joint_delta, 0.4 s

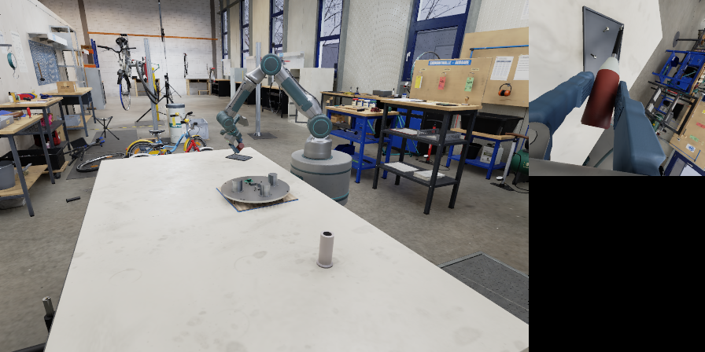R joints 25 35 110 -44 64 -114, 371 -329 94, -51 -45 -73, -68 -32 67, 37. Torso joints 87. Base. Camera 941 1381 530, -37 -87 -33, -92 39 1

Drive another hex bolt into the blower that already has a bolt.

R503504499497497501491 B500500500
